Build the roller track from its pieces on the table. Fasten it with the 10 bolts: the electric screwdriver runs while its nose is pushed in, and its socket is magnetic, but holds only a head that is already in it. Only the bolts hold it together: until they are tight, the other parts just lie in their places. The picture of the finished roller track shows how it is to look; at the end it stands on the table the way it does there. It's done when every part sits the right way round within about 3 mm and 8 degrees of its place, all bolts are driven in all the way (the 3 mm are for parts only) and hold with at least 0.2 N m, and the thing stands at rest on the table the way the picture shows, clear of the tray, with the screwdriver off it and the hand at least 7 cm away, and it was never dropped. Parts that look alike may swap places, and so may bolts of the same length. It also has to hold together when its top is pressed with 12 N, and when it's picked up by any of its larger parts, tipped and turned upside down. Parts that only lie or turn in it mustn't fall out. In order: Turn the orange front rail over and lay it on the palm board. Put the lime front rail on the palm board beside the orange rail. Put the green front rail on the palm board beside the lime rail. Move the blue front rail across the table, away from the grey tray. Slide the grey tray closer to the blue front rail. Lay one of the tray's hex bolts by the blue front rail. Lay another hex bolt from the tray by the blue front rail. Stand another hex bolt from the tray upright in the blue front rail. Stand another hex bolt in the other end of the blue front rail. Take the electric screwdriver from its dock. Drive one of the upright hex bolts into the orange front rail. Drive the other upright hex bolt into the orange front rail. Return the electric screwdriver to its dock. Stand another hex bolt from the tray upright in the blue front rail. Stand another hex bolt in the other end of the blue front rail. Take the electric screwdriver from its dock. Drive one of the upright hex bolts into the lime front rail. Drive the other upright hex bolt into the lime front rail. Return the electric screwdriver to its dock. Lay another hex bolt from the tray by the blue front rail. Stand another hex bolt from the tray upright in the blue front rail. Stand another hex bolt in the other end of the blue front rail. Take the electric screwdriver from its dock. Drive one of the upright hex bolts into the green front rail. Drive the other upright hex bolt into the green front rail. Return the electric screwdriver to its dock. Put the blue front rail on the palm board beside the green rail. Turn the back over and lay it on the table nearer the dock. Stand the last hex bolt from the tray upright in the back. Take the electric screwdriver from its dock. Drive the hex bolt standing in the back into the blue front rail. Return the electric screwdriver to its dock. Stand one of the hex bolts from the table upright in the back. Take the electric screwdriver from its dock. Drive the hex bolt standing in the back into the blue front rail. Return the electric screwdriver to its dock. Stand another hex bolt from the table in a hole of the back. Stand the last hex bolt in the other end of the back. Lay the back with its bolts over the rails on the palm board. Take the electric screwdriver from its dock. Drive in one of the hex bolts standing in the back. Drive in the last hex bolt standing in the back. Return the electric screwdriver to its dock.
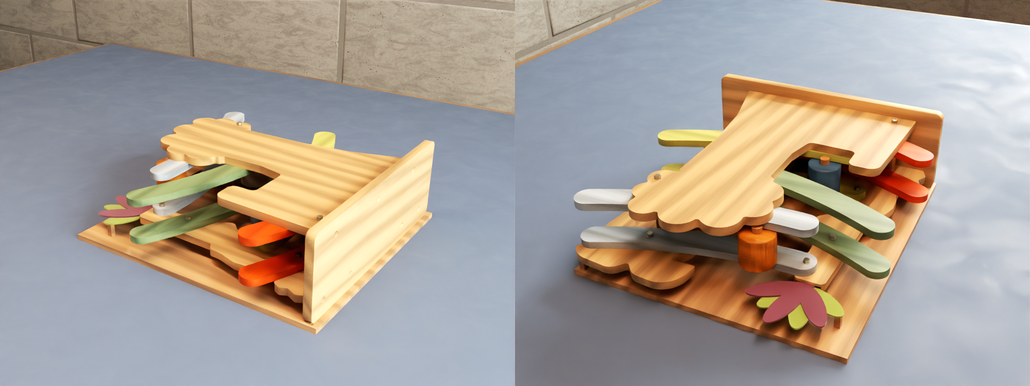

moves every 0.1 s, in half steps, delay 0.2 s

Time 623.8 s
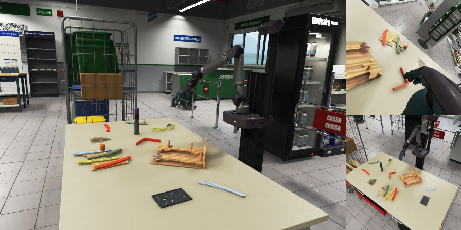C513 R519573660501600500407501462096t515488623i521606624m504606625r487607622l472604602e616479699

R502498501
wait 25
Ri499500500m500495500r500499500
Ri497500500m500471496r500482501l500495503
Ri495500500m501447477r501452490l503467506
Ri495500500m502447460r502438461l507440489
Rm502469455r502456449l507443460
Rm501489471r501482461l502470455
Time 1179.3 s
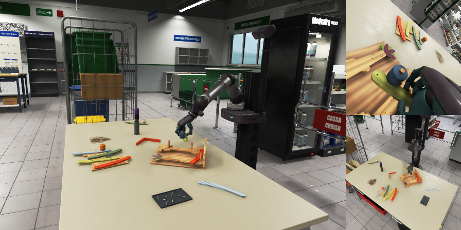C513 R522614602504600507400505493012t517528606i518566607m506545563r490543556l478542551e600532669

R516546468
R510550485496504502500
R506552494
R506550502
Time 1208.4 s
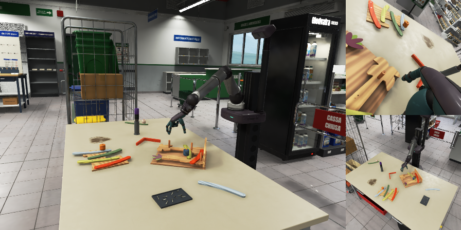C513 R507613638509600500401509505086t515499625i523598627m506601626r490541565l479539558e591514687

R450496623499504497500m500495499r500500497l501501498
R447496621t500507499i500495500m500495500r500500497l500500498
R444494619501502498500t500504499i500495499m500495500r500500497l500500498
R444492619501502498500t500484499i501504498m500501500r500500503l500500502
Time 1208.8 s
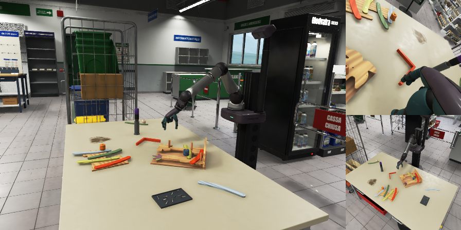C513 R499612659511599500401511506062t515516626i523592628m506593626r490541561l480540555e585509697

R446494618t500485499i501502498m500501499l500500503
R447498616500504500500e461498563
R444500614t500498499m500498500r500500503l500500503
R440502616t500501500i500501500
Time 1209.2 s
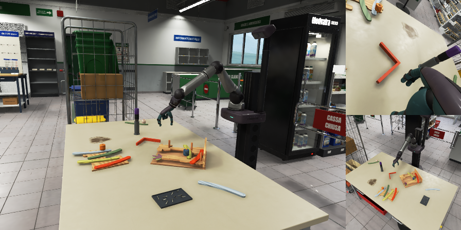C513 R489611679512599500401512507072t515505625i524592626m506591625r490540563l479539557e579508708

R437502621502502501500t500508500i500498500m500495500r500500501l500500501
R439502625t500514500i499494500m500493499r500500497l500500498
R441504626501504503500t500515499i499492500m500492499
R444506626t501517498i499490500m500490499r500500497l500500497
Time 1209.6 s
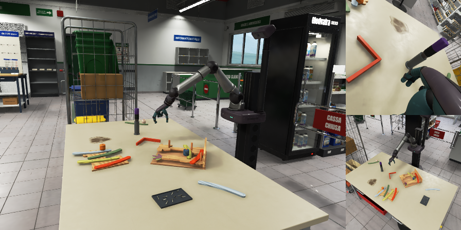C513 R479612699512599501401512509066t515508625i524590626m506588625r490540565l479539559e572510719

R446508622501504503500t500495500i501497500m500499501r500500503l500500502
R445510620501502503500i501500500m500502501r500500502l500500502
R447510616499504504500t499490501i501501500m500503501r500500502
R447512616499504504500r500500501l500500501
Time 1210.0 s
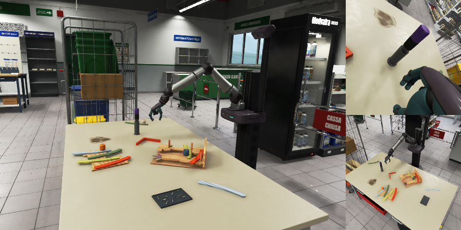C513 R469613720511599501401511511047t516519624i523581626m506580625r490540564l479539558e565513731

R447512613499504504500i500499500m500499500
R447512616501502506500r500500501
R446512618500502507500
R447516621500504507500
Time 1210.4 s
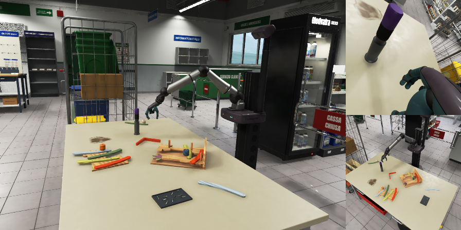C513 R459615740509600501401509513055t515512625i524582626m506582625r490540565l479539559e560520743

R447522621500504507500
R449526617499504509500
R452528612499504509500
R455532605499504509500
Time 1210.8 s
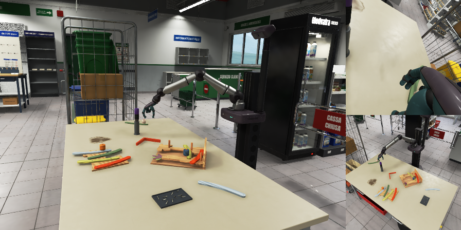C513 R450618760505600501401505515054t515512625i524582626m506581625r490540566l479539559e555531755

R457538591
R467540572501502506500
R478538552
R488526533
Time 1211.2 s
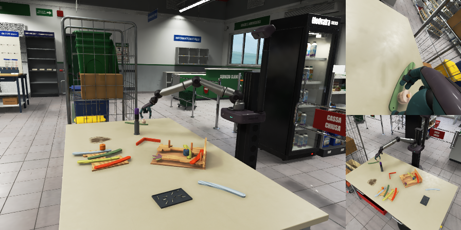C513 R442624776502600500401502516054t515512625i524582626m506581625r490540566l479539559e552542762

R491516518
R496506507
hold
hold
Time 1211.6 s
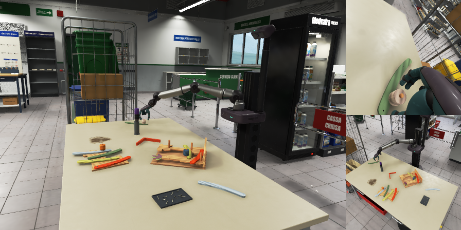C513 R439629784500600500401500517054t515512625i524582626m506581625r490540566l479539559e550555765

hold
hold
hold
R503498499
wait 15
R501502498
R498506499
R498514499
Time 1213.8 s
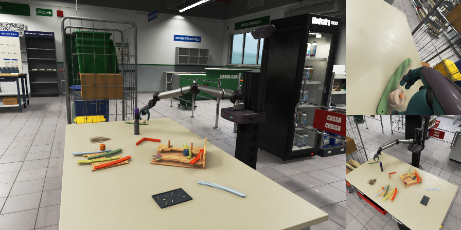C513 R438630784500600500401500517054t515512625i524582626m506581625r490540566l479539559e550555765

R497520501
R498520499
R498518499
R500510500
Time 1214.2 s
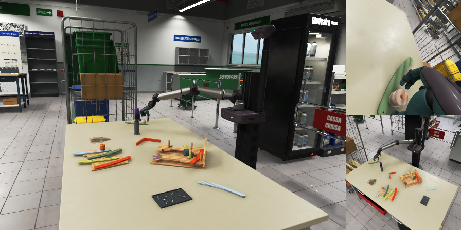C513 R437633784500600500401500517054t515512625i524582626m506581625r490540566l479539559e549560765

hold
R503500499
Rt500502500i500498500m500497500
Rt500505500i500495500m500495500
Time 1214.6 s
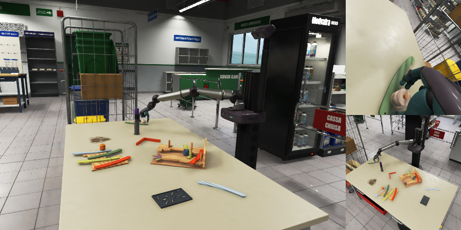C513 R437635784500600500401500517054t515512625i524582626m506581625r490540566l479539559e549562765

Rm500495500
Rt500504500i500496500
Rt500504499m500498499
Rt501511498i499494499m500494498r500500498l500500498
Rt501515497i499492498m500492498r500500497
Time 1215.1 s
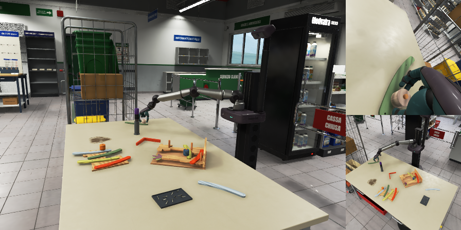C513 R437635784500600500401500517043t515518624i524576626m506576625r490540566l479539559e549562765

Rt501514498i499492499m500492499r500500497l501500497
Rt501514497i500492499m500492499r500500497
Rr500500497l501500498
Rt501515496i499491498m500490497l500500498
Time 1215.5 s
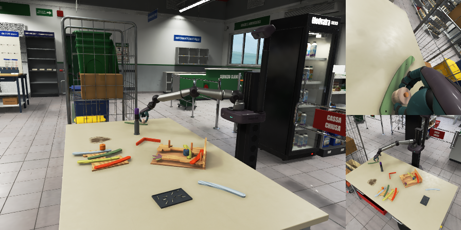C513 R437635784500600500401500517029t516527623i523570625m506570624r490540562l479539556e549562765

Rt501516496m500490497r500500497l500500498
Ri499491498l500500498
Rt501517495r500501497l500501498
Rl500501498
Rr500501498
Rr500501499l500501499
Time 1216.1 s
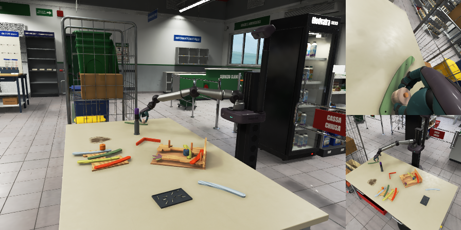C513 R437635784500600500401500517028t516527623i524569625m506569624r490541557l479540552e549562765

hold
Rr499501499
Rr499501499l500501499
hold
Rr500501499
R503496499
R503492499
R506486499
R506480499
R506476499
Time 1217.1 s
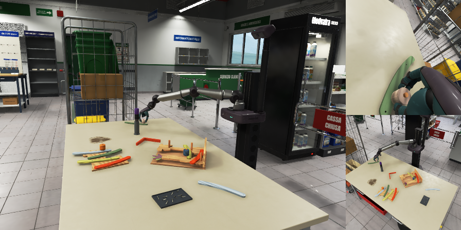C513 R437634784500600500401500517028t516527623i524569625m506569625r490543556l478542551e549561765

R503474499
R501476498
R503480499
Rm500490497
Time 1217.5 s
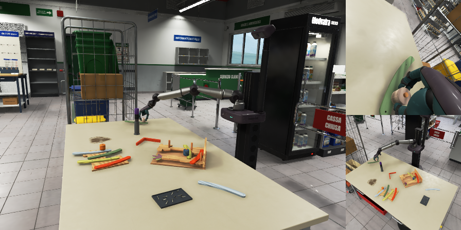C513 R437630784500600500401500517028t516527623i524569625m506570625r490543556l478542551e549558765

hold
hold
hold
Rm499490497
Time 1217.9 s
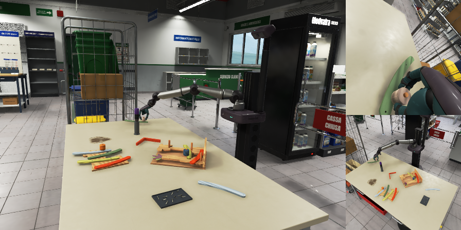C513 R437629784500600500401500517028t516527623i524569625m507570625r490543556l478542551e550557765

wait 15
Rm500489496
hold
hold
hold
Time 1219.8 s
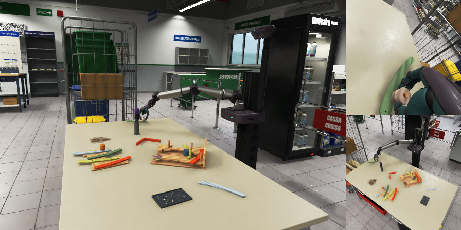C513 R437629784500600500401500517028t516527623i524569625m506569625r490543556l478542551e550557765

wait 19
Ri498492499
hold
hold
Rt501517496i499492498
hold
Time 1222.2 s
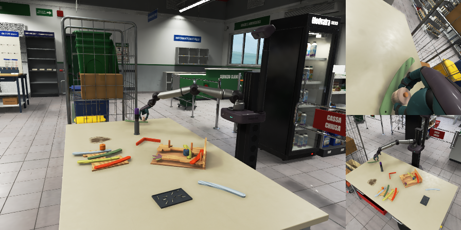C513 R437629784500600500401500517028t516527623i523569626m506569625r490543556l478542551e550557765

hold
Rt501517495
hold
hold
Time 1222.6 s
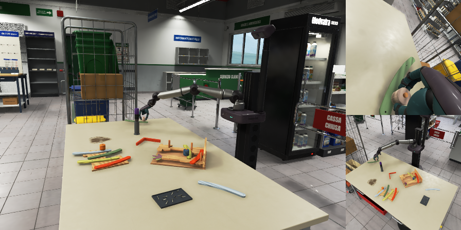C513 R437629784500600500401500517028t516526624i523569625m506569625r490543556l478542551e550557765

hold
hold
hold
hold
hold
hold
Rt500517495
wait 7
R502488497
R504478493499500502500
R505454484496498502500
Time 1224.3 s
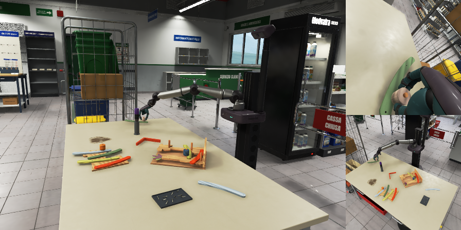C513 R437629784500600500401500517028t516526624i523569625m506569625r490543556l478542551e550557765

R506432473493496503500
R510412459488490504500
R514398447482484505500
R520394437477478509500
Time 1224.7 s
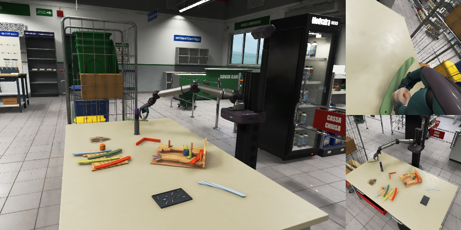C513 R438621781499600498401499515028t516526624i523569625m506569625r490543556l478542551e551548765

R523394429473474511500e537432539
R526404417472470513500
R526412409471466515500
R528422399476466515500
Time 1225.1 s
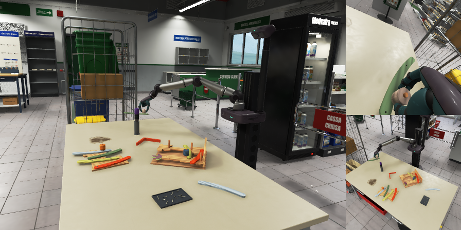C513 R440604770495599484400495503028t516526624i523569625m506569625r490543556l478542551e557535770

R533430392477466516500
R536440387482466517500
R539450387485466516500
R541462383490468515500
